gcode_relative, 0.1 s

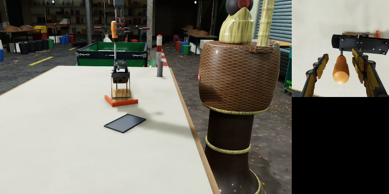R 641 -15 337, 1 -11 -99, -25 96 -11, 66. Base. Camera 455 1289 400, 3 -95 -31, -100 -3 1

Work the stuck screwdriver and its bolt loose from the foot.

G91 G1 X0.3 Y0.5 Z2.8 A0.0 B0.0 C0.0 S66.3
